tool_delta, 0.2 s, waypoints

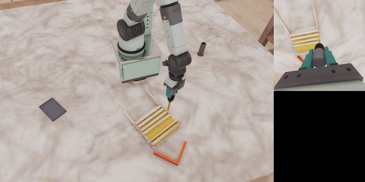R 176 796 623, -1 100 1, 78 0 63, 36. Camera 1010, 0 78 62, 100 0 0

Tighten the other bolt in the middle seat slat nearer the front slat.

R501500501500500500464
